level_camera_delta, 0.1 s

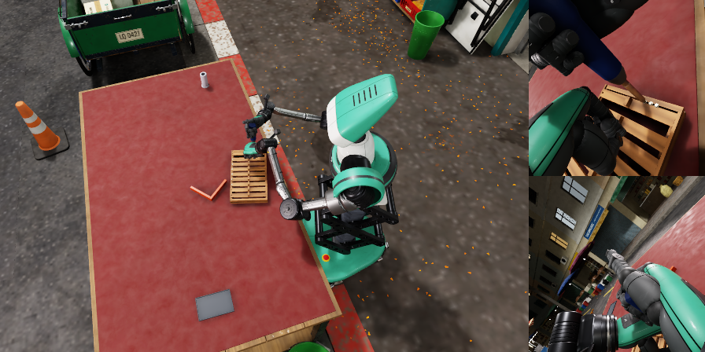R -68 1353 1161, 19 -10 -98, -98 -6 -18, 0, tips 67 94 80, 22 44 81, 5 38 77, -12 36 71, -29 43 74. L -80 1517 1153, 1 100 0, 82 -1 -57, 0, tips 21 -44 80, 17 -47 124, 6 -43 74, -9 -40 66, -23 -39 60. Base. Camera 1579, -1 83 56, 100 2 0

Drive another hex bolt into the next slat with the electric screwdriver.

R500502500501500500500t498502500i501500496m500502493r500501495l500500499 L500500500t499500501i500498500m500500500r500500500l500500500
